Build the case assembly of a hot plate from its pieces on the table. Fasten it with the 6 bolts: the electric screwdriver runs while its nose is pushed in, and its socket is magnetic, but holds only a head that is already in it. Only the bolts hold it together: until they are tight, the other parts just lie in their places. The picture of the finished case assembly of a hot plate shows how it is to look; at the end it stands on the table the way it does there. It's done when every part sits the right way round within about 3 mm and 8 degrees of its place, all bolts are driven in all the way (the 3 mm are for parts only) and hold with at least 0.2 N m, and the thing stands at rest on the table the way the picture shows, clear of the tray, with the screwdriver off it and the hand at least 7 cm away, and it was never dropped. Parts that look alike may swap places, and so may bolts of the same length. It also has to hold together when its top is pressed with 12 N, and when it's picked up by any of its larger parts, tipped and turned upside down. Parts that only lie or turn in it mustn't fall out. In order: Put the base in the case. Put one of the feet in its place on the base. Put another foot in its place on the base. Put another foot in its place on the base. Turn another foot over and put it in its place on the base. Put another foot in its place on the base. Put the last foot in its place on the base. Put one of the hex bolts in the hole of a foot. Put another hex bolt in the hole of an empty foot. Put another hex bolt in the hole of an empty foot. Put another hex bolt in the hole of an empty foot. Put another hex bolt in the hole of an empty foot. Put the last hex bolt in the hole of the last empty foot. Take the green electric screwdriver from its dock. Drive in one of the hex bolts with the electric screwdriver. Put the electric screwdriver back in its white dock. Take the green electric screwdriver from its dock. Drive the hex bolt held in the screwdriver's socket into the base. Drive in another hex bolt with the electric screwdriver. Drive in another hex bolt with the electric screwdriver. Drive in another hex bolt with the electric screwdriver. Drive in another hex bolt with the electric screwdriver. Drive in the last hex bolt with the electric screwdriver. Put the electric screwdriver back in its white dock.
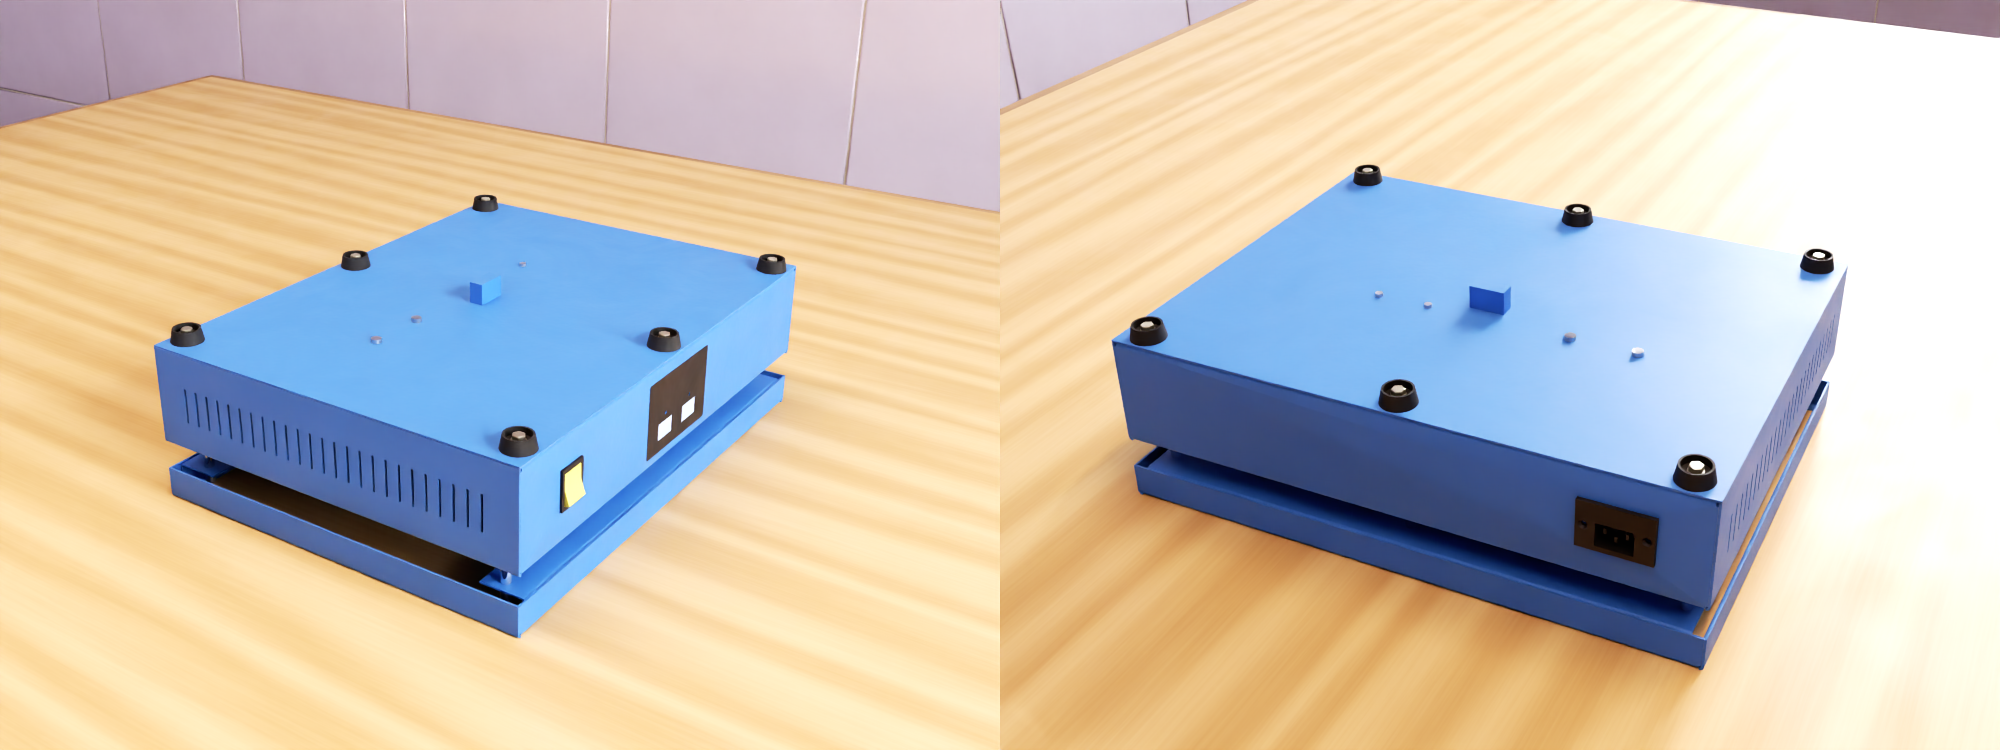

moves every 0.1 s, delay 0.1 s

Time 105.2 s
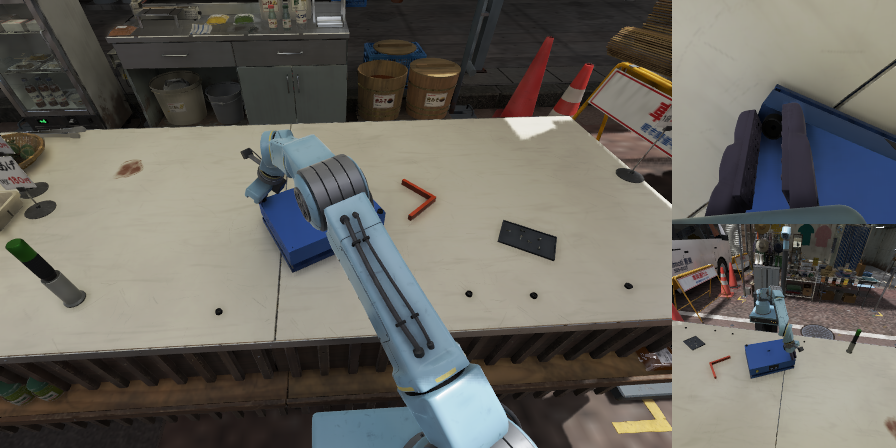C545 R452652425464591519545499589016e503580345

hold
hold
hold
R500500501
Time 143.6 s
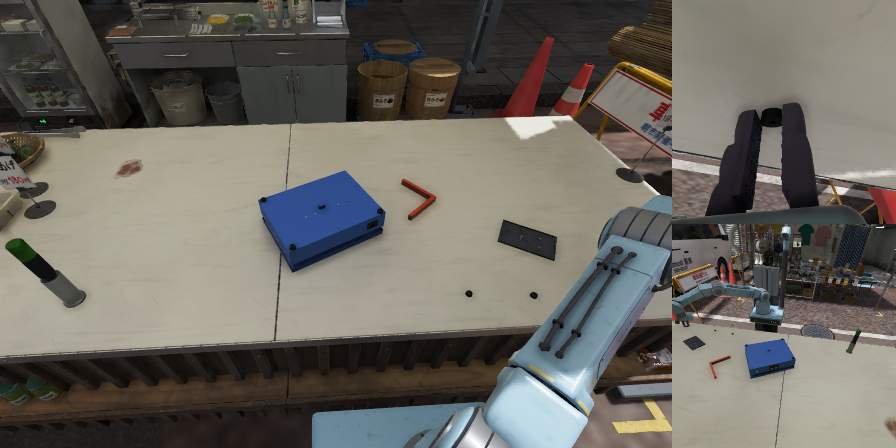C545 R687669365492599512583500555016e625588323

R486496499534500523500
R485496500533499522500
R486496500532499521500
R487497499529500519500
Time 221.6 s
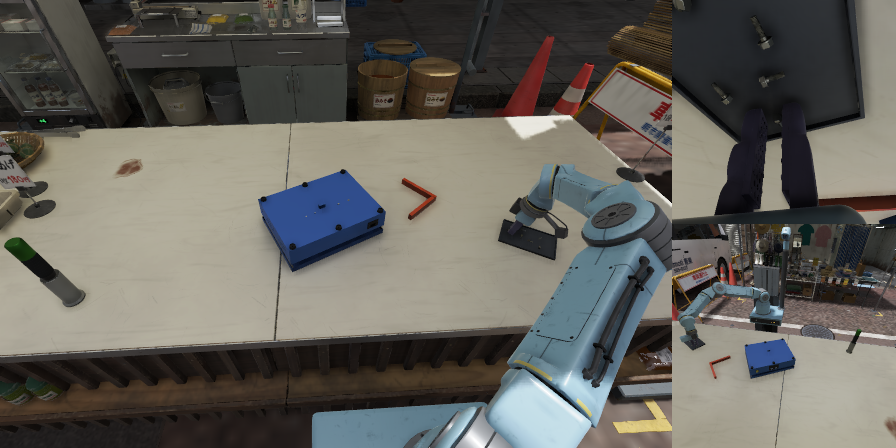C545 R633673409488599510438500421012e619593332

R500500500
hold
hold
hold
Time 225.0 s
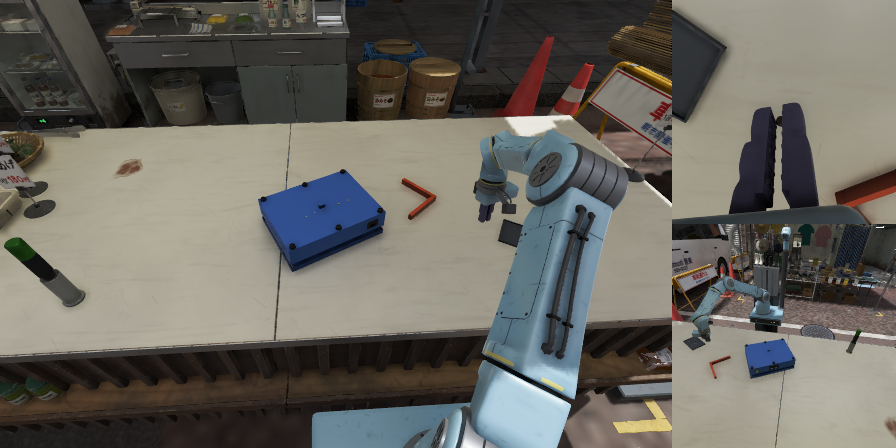C545 R602656407507596474402501478006e586576347

R451488497479531500500
R450489497479531502500
R447489497479532505500
R447489498480532508500
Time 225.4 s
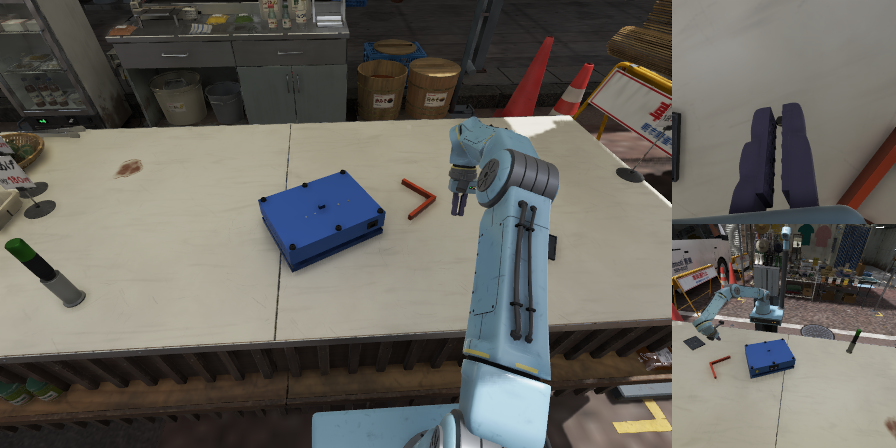C545 R580651406488585448403502525006e575587355

R450490499482531510500
R452489498483530511500
R455489498485529513500
R456490498487529514500e515488492
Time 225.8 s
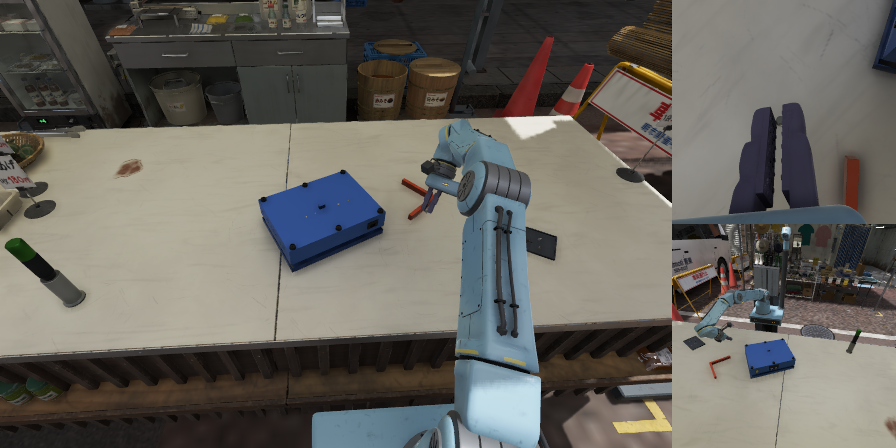C545 R559647405452566442424502565006e574590357

R457492499489529515500e523485488
R460493499491525514500e519485488
R466497500494519511500
R477501502497512507500
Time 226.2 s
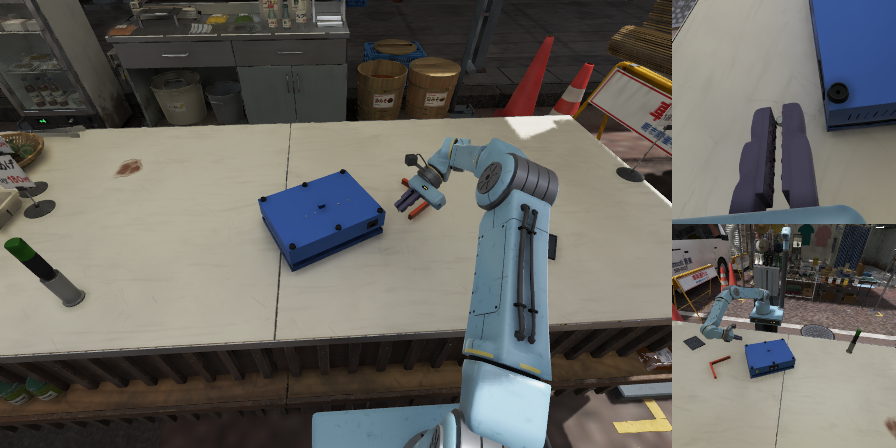C545 R541643404422546458453501588006e580583352

R489504502
R496504502
R498502501500501501500
hold
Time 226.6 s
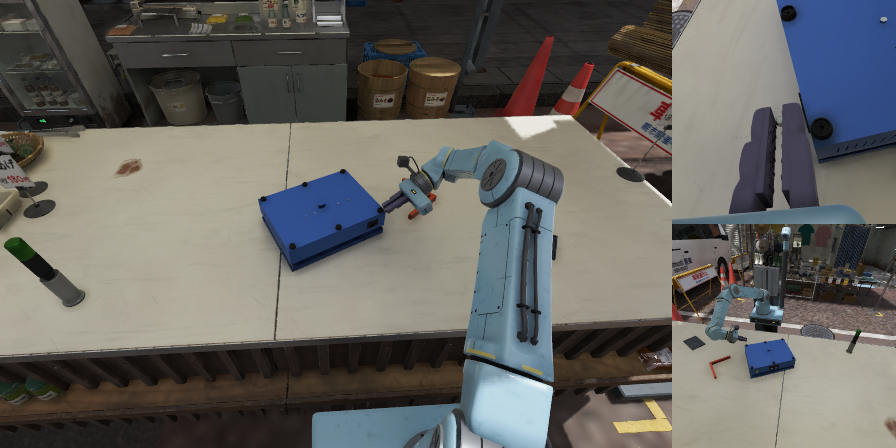C545 R536645405417542463460501592006e580583353

hold
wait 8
R499501501
R498501504
R497502508
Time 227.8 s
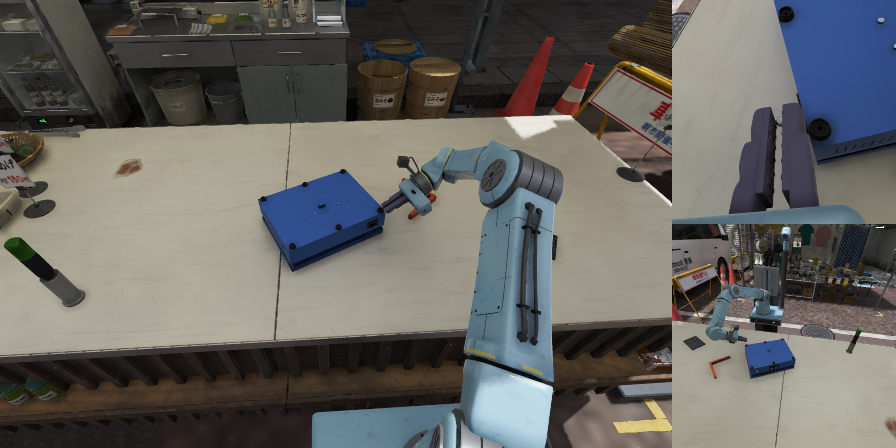C545 R536645405416541464460501592006e580584353

R496503511
R496503511
R497504508
R498504505
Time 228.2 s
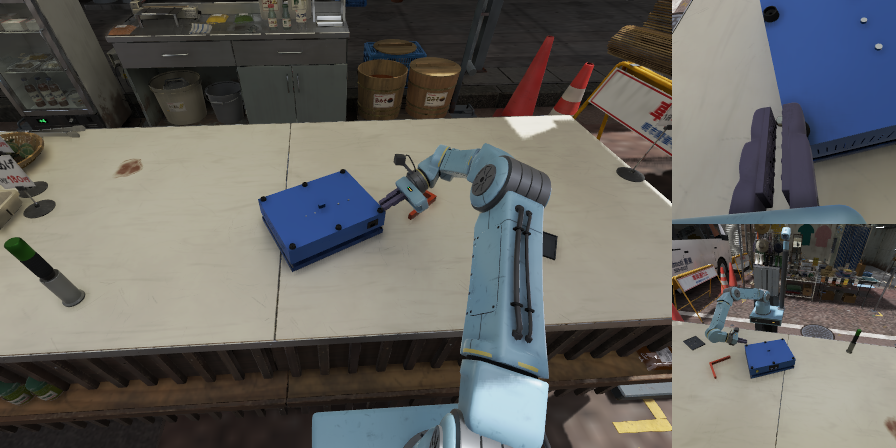C545 R535646410417541463460501592006e578589355

R499502503
R500501501
hold
hold
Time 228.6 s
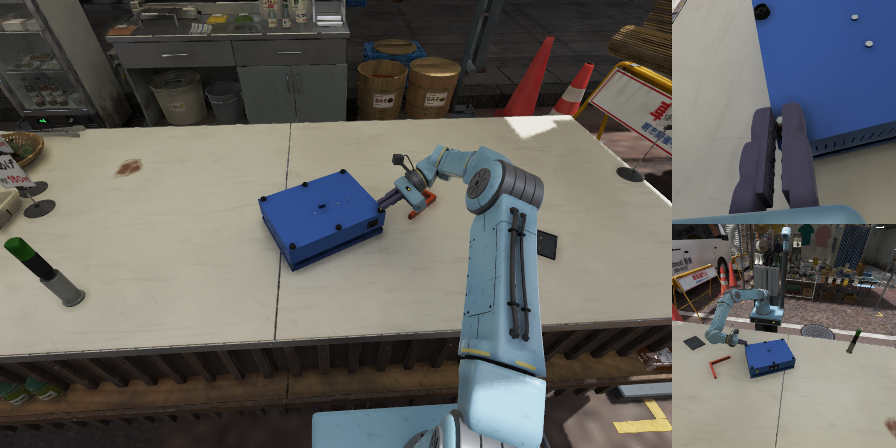C545 R534647411416541464460501592006e577590356

hold
hold
hold
hold
hold
hold
hold
hold
hold
R499500500
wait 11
R500501500
R500503500
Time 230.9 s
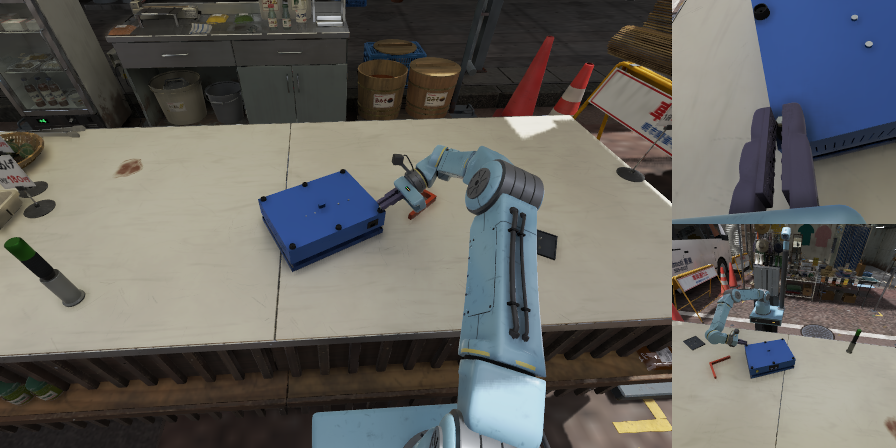C545 R534647411416541464460501592006e577590356

R500504500
R500504500
hold
hold
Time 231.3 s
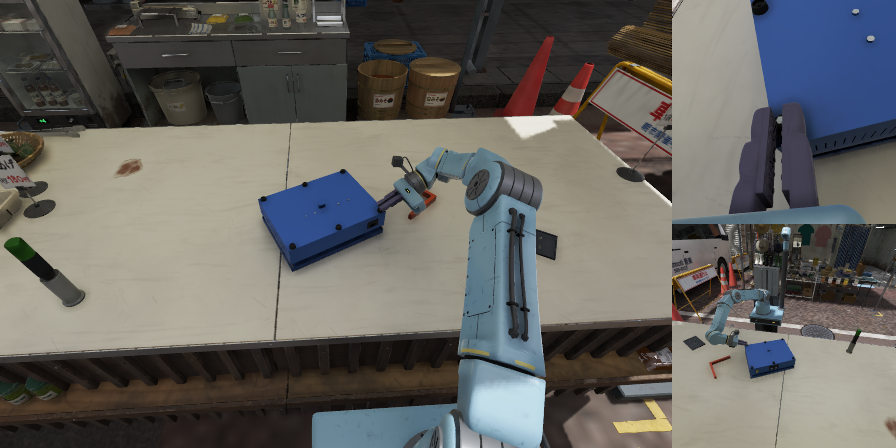C545 R534649411416541464460501592006e577591356

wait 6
R500499500
hold
R500499500
hold
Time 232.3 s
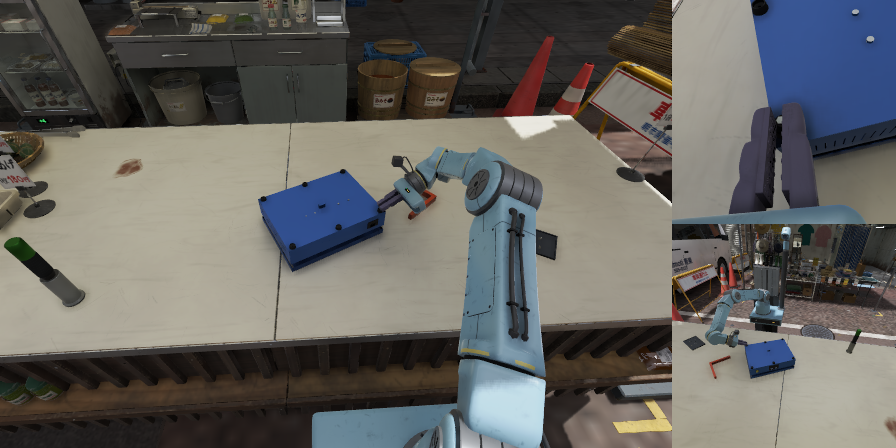C545 R534648411416541464460501592006e577591356

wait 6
R500500500500500500515
R500500500500500500505
hold
hold
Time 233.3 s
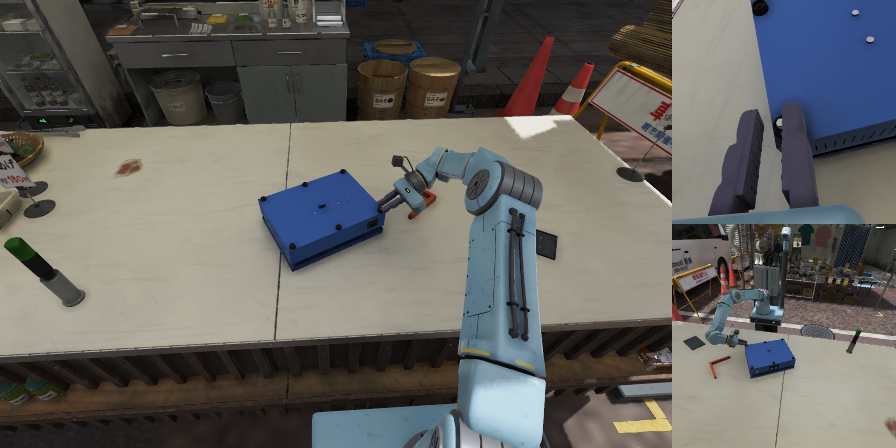C545 R534648411416541464460501592011e577591356

hold
R499499501
R499499502
hold
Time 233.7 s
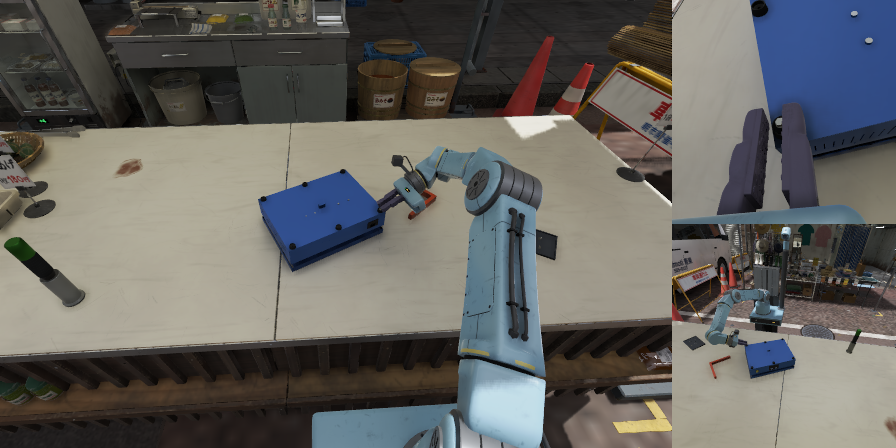C545 R534648411416541464460501592011e577591356

hold
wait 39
R500499500500500500515
R500498500
R500496500
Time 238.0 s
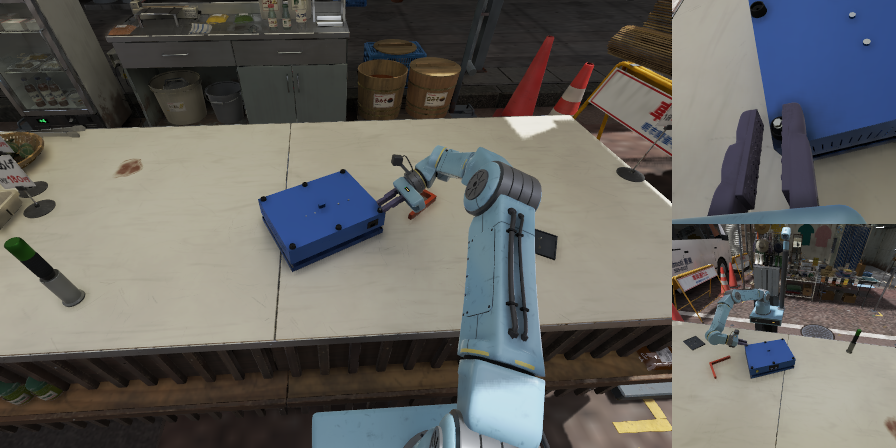C545 R534647411416541464460501592027e577591356

R507495501501500498500
R517495501502500495500
R530498500503499492500
R541503499505499489500
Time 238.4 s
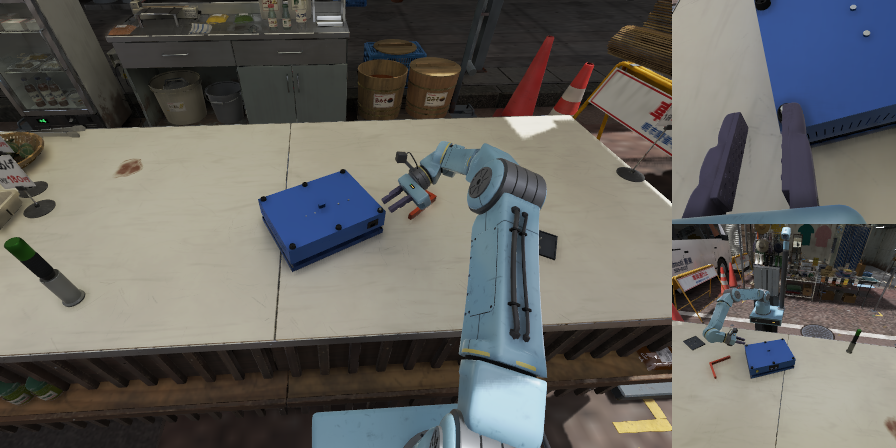C545 R541646411420548464460501592026e579589355

R547506498506499488500
R549507498506499487500
R549508498505498487500
R549508497505498487500
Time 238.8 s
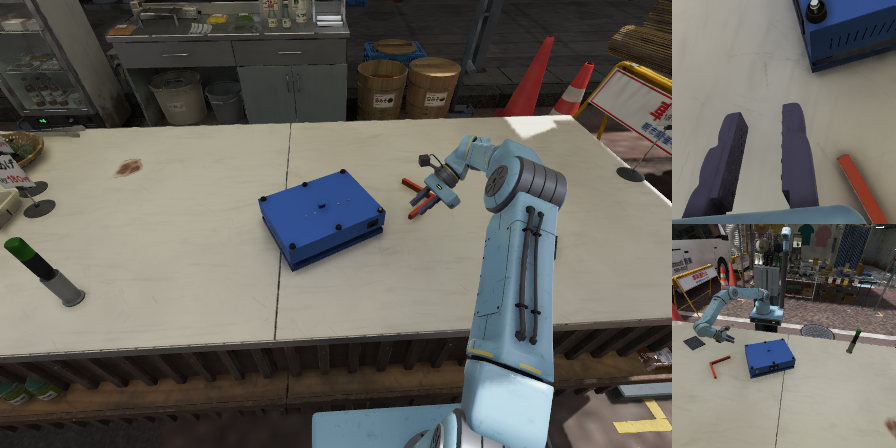C545 R562649410431565468458501591026e584586352

R551508497506499487500
R550508497507499487500
R550509497506499486500
R550510497506499486500
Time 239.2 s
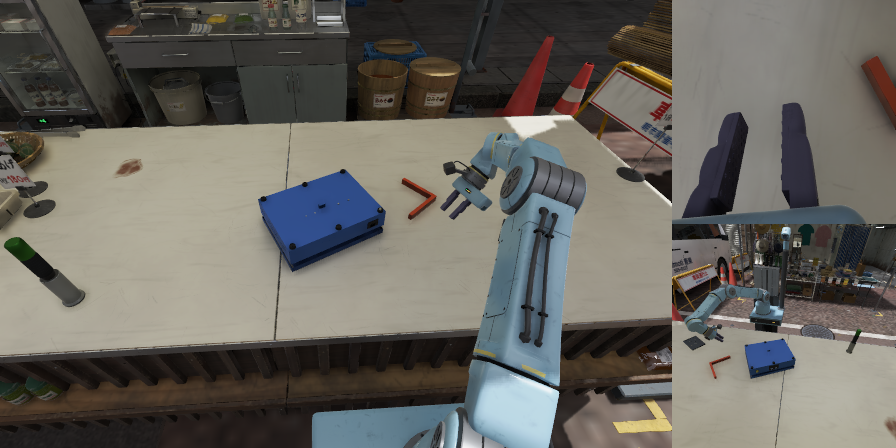C545 R584652409446580473457501590026e589584349

R549509498506498487500
R549507498506498487500
R549508498507499487500
R549508497507499487500
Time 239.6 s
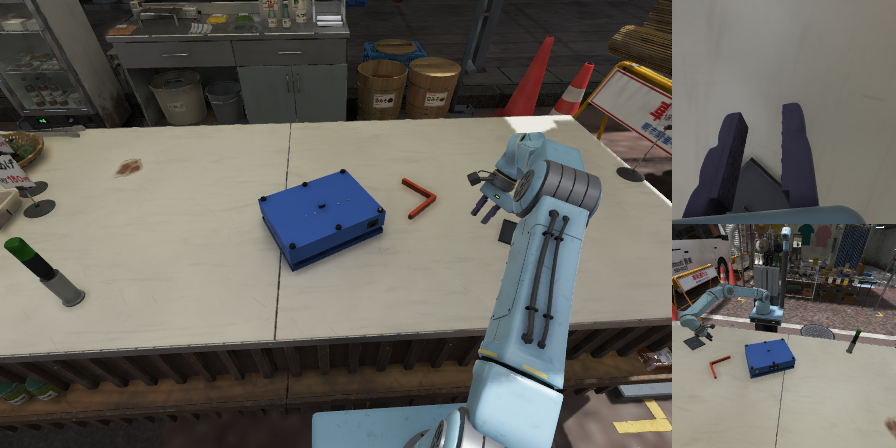C545 R605656408463591480455501589026e594584347

R550508497507499487500
R548507497507499487500
R549507498507499487500
R549507499506499487500
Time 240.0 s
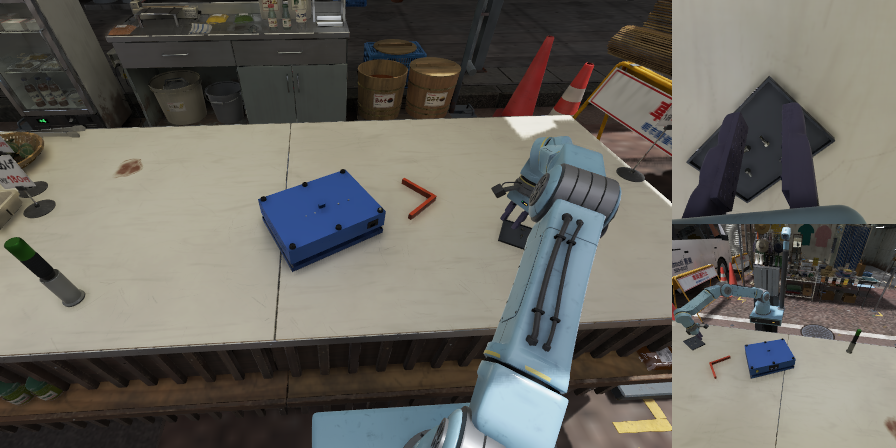C545 R627659407481598489453500588026e599585344

R548509499506499487500
R544510498507499488500e515505493
R535512498506499491500
R524514499504499494500
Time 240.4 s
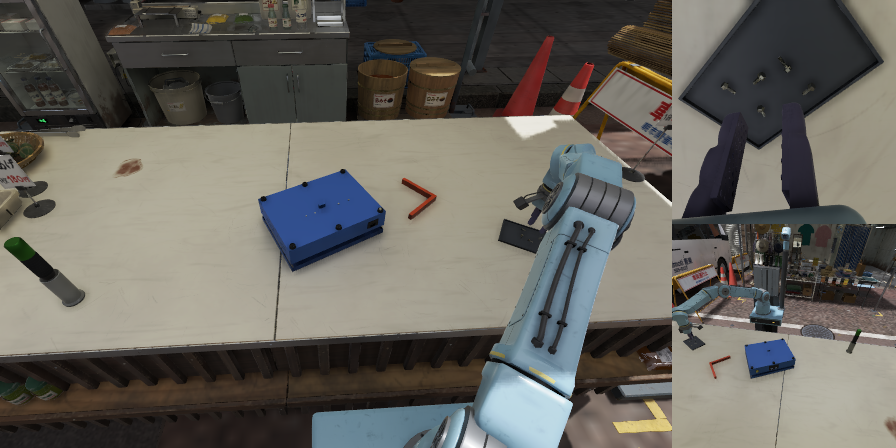C545 R646663406498600498451501587026e605588341

R512513500
R504510500
R501505500500500499500
R499502500
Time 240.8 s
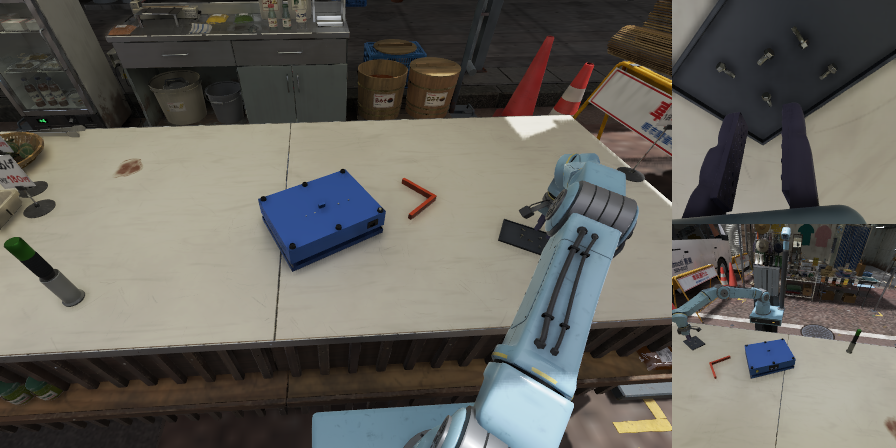C545 R649667405501600499451501587026e606591341

R499500500
hold
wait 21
R500501500501500499486
R500503499502500497500
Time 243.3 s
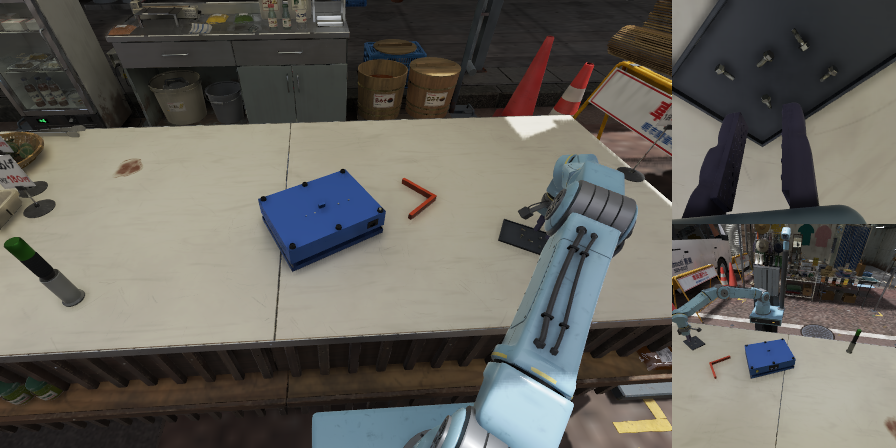C545 R649668406502600500451501587021e606590341

R500503498503500495500
R500503497503500495500
R500504496502501495500
R500504496502501495500
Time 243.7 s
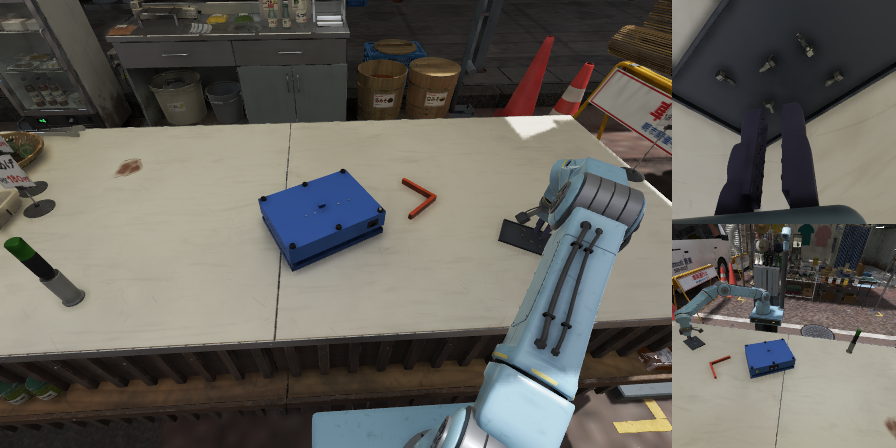C545 R649669404509600504451501587012e605584340

R500504496503500495500
R500504496503500495500
R500505498502500496500
R500505500
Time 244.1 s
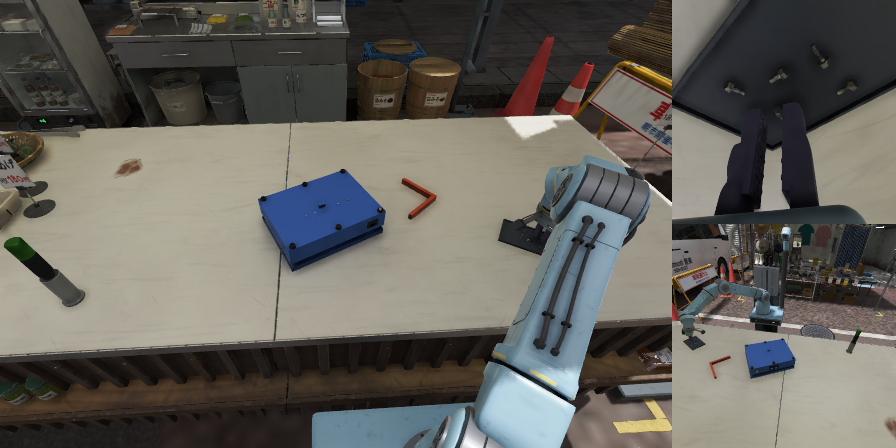C545 R649671403516598508451501587012e603580340

R500504500
R500504500
R500504500
R500504500
